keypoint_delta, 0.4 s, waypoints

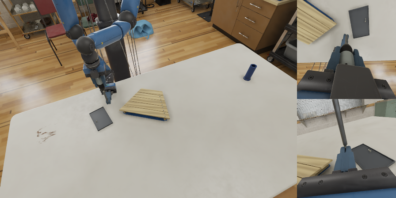R -284 756 630, 12 9 -99, -99 0 -13, 2. L -283 592 616, 0 100 1, -99 0 -17, 33. Base. Camera 832, -4 76 64, 100 6 0

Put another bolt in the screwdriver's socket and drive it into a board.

R501500500495499499504498500 L500507501533499506469499495 B500500500
